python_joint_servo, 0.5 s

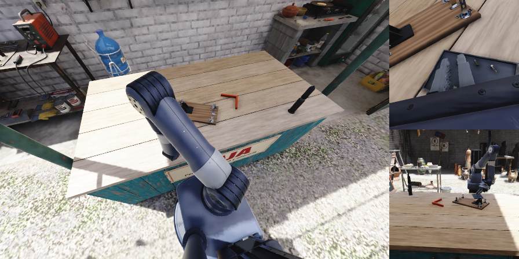R joints -34 55 121 -96 62 -5, 424 5 802, 59 -67 -45, -75 -66 0, 15. Torso joints 455. Base. Camera 9 132 1469, 54 -18 -82, -31 -95 0
arm.servo_j([-0.586, 0.967, 2.104, -1.672, 1.083, -0.080])
arm.gripper.move(0.015)
torso.move(0.455)
base.move(0.000, 0.000, 0.000)

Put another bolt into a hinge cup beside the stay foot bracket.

arm.servo_j([-0.532, 1.027, 2.083, -1.749, 1.085, -0.037])
arm.gripper.move(0.013)
